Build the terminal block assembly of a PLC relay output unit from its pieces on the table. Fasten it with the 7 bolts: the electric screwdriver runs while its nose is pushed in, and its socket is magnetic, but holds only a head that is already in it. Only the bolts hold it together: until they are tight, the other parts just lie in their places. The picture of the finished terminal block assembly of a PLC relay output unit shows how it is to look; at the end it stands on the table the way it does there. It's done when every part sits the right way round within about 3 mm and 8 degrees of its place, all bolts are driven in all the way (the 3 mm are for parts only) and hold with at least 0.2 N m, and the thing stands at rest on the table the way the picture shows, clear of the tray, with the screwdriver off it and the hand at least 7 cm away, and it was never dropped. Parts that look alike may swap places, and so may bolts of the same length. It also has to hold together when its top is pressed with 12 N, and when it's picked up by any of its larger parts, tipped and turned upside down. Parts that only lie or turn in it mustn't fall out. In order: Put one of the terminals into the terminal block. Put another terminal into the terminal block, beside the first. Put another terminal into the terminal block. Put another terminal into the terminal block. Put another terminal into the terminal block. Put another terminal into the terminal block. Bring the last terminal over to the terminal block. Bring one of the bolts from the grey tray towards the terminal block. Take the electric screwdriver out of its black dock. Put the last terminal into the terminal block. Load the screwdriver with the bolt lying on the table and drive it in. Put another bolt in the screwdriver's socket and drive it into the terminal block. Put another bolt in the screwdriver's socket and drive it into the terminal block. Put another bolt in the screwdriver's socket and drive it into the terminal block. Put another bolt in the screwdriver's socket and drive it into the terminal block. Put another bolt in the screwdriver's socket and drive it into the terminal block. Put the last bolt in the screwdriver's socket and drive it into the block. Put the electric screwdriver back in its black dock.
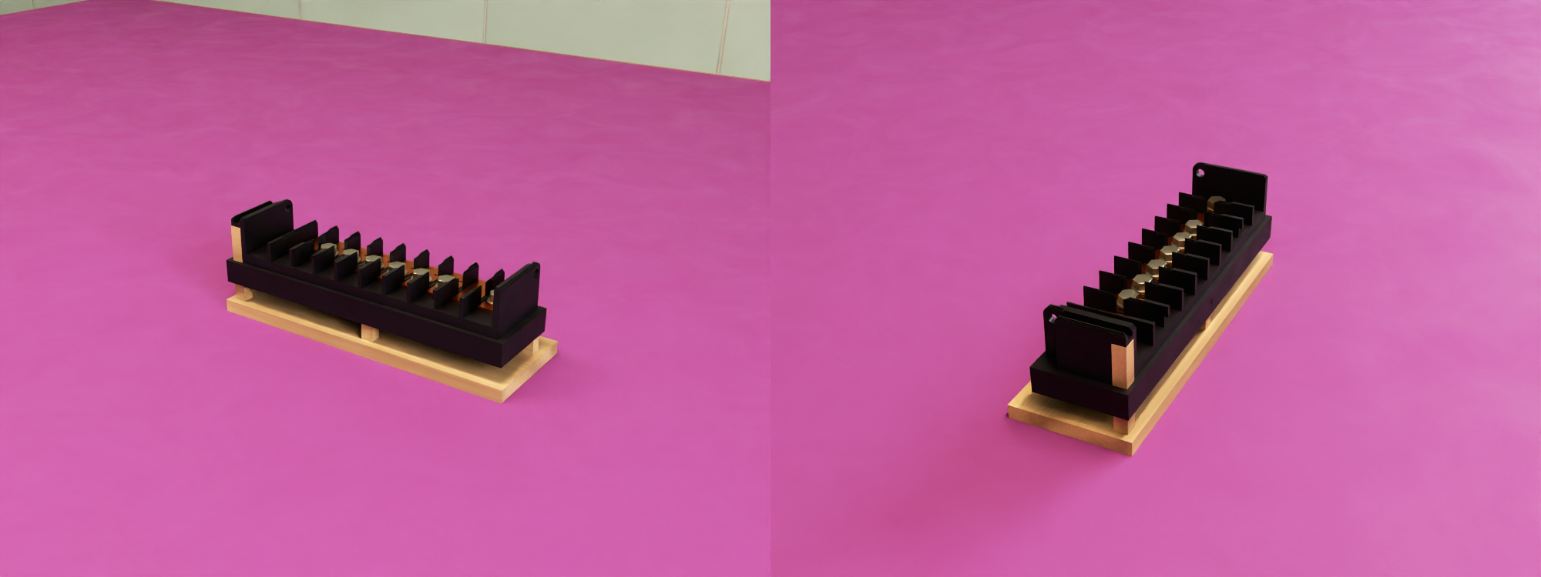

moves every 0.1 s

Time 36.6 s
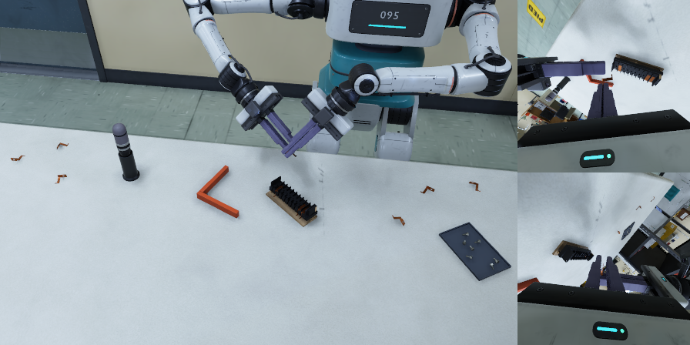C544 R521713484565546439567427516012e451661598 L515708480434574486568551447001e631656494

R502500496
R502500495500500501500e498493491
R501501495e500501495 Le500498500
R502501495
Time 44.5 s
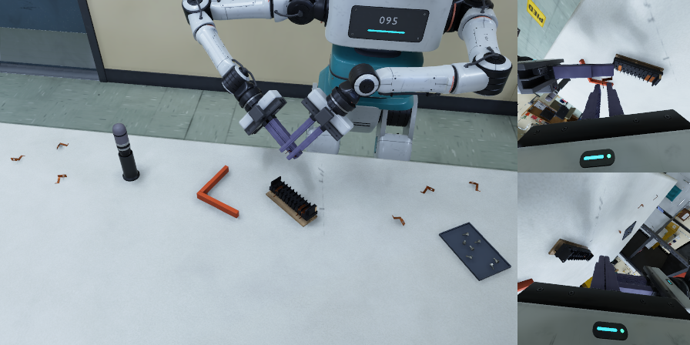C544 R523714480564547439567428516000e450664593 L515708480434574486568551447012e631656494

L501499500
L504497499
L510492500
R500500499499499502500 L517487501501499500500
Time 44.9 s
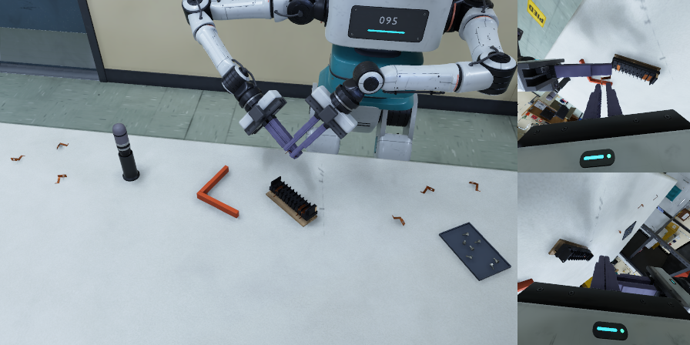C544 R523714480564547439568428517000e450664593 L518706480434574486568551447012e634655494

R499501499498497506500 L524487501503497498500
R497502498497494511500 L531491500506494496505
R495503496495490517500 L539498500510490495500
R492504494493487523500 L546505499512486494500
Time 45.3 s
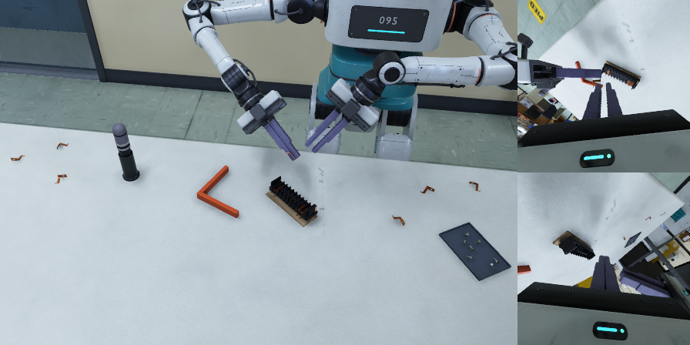C544 R521715479562554443576441527000e451668592 L531702481438578487575552459012e644651493

R491505494493484527500 L550510499513484492500
R491506494493482528500 L551513500514482491505
R491506494493480527500 L551514499514481491497
R491506494494478527500 L552516498513481490500
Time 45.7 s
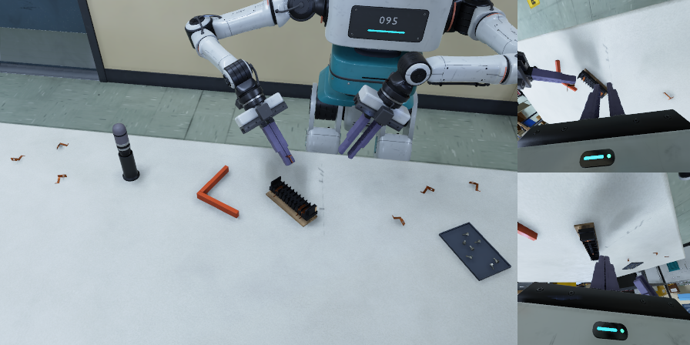C544 R517718476548573452580485558000e453678584 L555707481453588489588546495017e658650494

R491506495495477526500 L553516498512480490500
R491506495496476525500 L554514498511480490507e527494507
R491505495497475524500 L553513499510480490500
R490505495498474523500 L551514500509479490500
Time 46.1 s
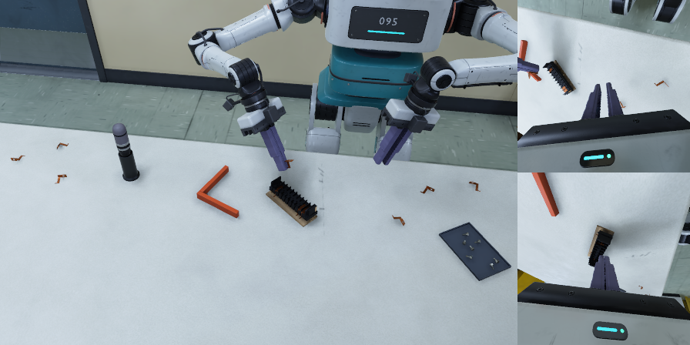C544 R513720474534587463553515584000e456683570 L578713481470595491590532530014e670648497

R490505495499472522500 L551513499508479490500
R491504495500472521500 L552513498508479490500
R491503494501471520500 L553513498507479490500
R491504494502470519500 L553514498506479489500e520497510
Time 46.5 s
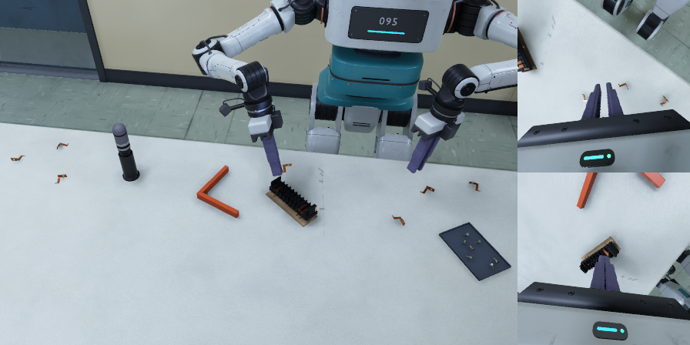C544 R510722472519595475505524597000e461682556 L600718480486599495578514561014e681648501

R491504495504470518500 L548514498504480490500
R490503496505469517500 L542515499503482491500
R490503496506469515500 L532516499502487493500
R491504496506471513500 L520516499501492495500
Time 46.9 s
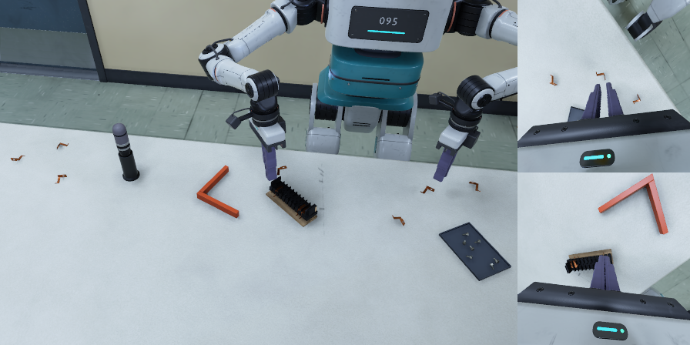C544 R506725471503599489455512589000e466679544 L616725480499600497562503578014e688649505

R492507496506475510500e509486483 L510513498500495497500
R494511497505480507500 L503510499
R496514499503487505500 L500506500
R498515500502494503500
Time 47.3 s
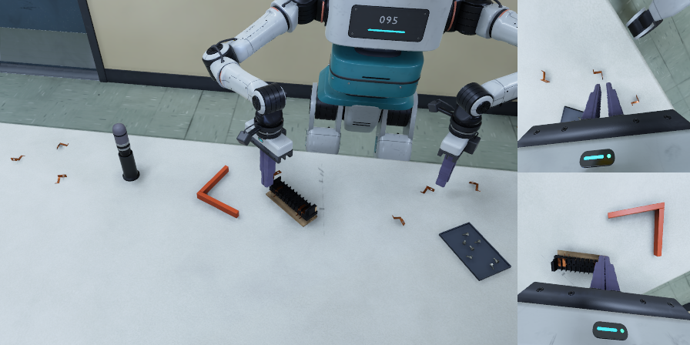C544 R503730471495600495433500574000e470675538 L617729479501600497560502580014e688650505

R500512500501498501500
R501509500
R501506500
R500503500
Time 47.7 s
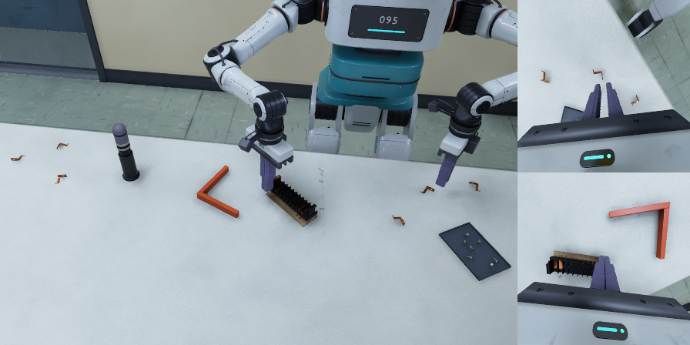C544 R503734471495600496432499573000e470677538 L617729479501600497560502580014e688650505

hold
hold
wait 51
R500501500 L499501500
R500502499499500501500 L498503501
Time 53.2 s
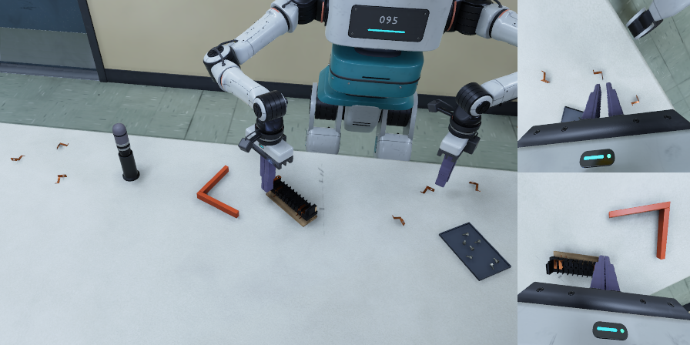C544 R503734471495600496432500573000e470677538 L617729479501600497560502580014e688650505

R499503498 L497507501
R499503499 L496512502501499499500
R500503500 L496515503
R501503499 L498515502
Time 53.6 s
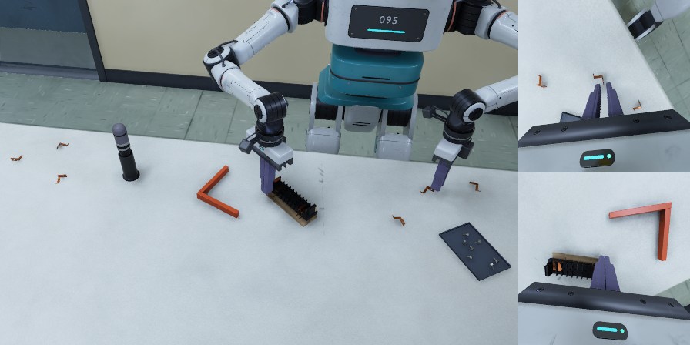C544 R503735470494600495432500573000e470677539 L615734480502600498559500581014e686652503

R500502500 L500513501
R499502501 L501512500
L500509499
R501501499 L500505500
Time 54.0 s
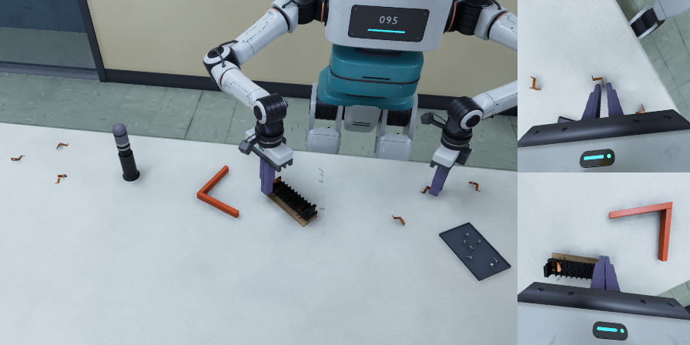C544 R503736470494600495432500573000e470678539 L615739480501600498559501581014e686655503

R502501498 L500502500
R501502500 L500501500
R500503502
R499505502
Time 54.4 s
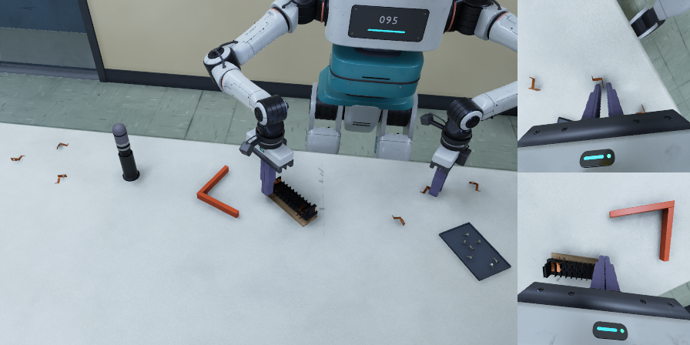C544 R503737470494600495432500573000e470678539 L615739480501600498559501581014e685655503

R500505501
R500505500
R500504500
R500502501
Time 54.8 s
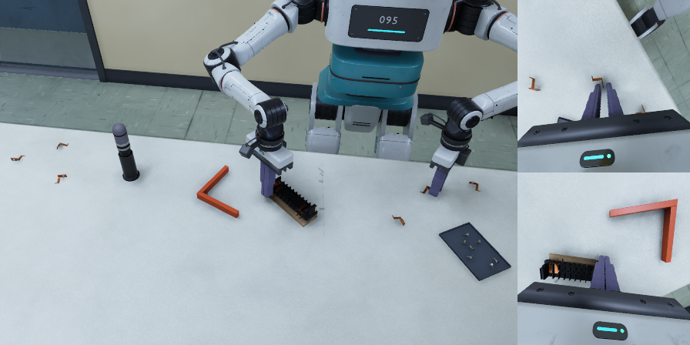C544 R503739471494600495432500573000e470679539 L615739480501600498559501581014e685655503

hold
R500500499
R500501499
R501502499
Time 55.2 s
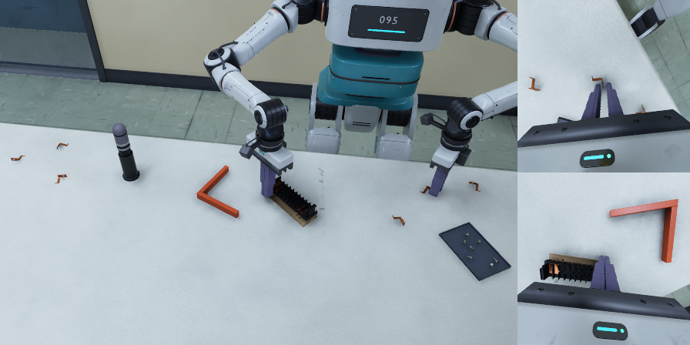C544 R503739470494600495432500573000e470679539 L615739480501600498559501581014e685655503

R501503500
R500503500
hold
R500501501
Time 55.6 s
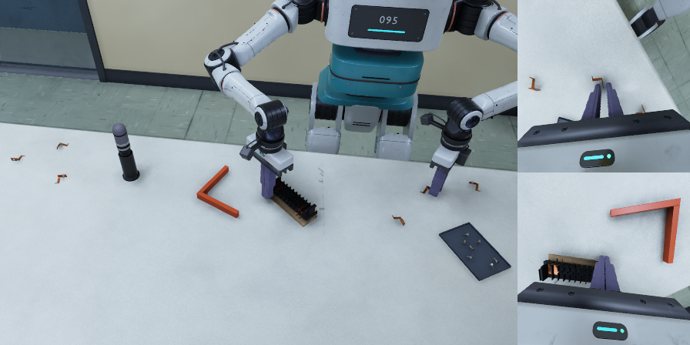C544 R503740470494600495432500573000e471679539 L615739480501600498559501581014e685655503

L500500500500500500486
R500500500
hold
hold
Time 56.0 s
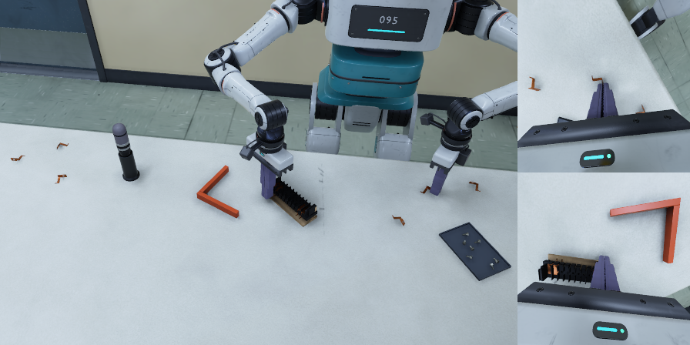C544 R503740470494600495432500573000e471679539 L615739480501600498559501581001e686655503

hold
hold
hold
hold
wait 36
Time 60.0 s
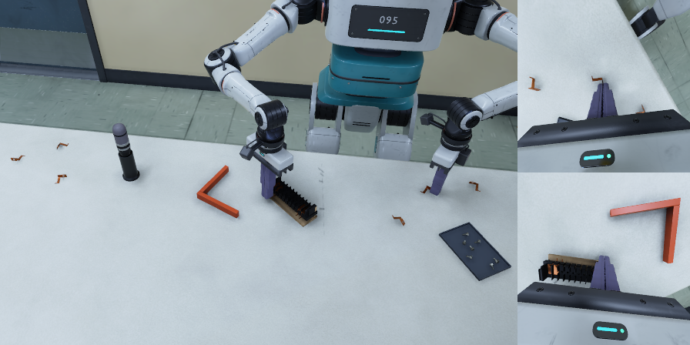C544 R503740470494600495432500573000e471679539 L615739480501600498559501581001e685655503

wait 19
R500500500500500500514
R500500500500500500508
hold
hold
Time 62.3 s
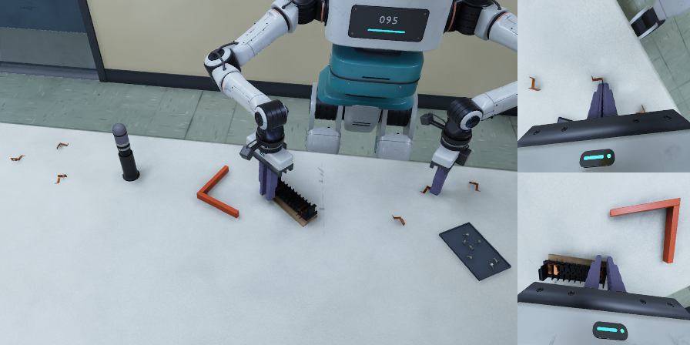C544 R503740470494600495432500573009e471679539 L615739480501600498559501581001e685655503

hold
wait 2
R500499499 L500497501
R499497499 L500494501
R497491497 L499487501500499501500
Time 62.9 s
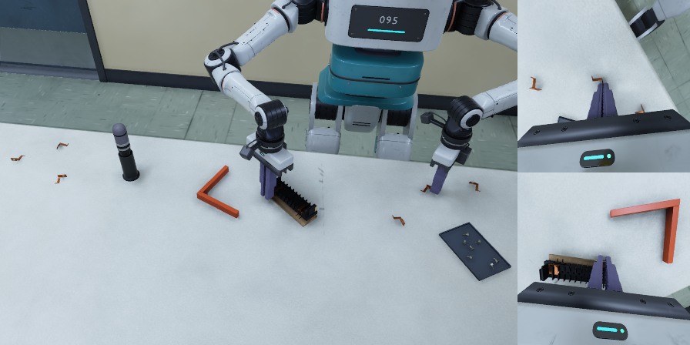C544 R503740470494600495432500573006e471679539 L615738481501600498559501581001e686655503

R495484495 L497479501501498501500
R500477495498500499500 L490475500504494502500
R506472496496500497506 L481474499507489504500
R514470498493500494500 L472476500510483505500
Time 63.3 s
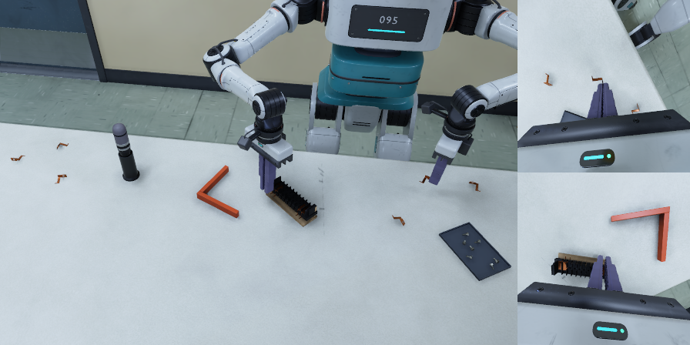C544 R503730468496600492432503573006e470676538 L611727480498600504551498586001e684651502

R525470500490500491500 L464480501513478506500e478496490
R536473502486501489500e489501515 L459483501516475506500
R545476504484501486500 L457483500518474506500
R549475505482501484500 L458483501519474505500
